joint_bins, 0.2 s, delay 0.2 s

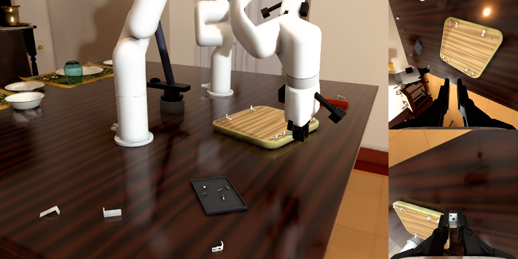R joints 36 24 -42 113 43 59 -16, 577 -284 113, 0 33 -94, -24 -92 -32, 14. L joints 53 -24 -28 132 21 57 -164, 412 93 310, 0 -53 -85, 0 85 -53, 14. Camera 766 -1201 454, -45 82 -35, 88 48 0

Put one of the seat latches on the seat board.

141 110 128 146 140 125 171 0 191 106 65 139 121 101 121 40
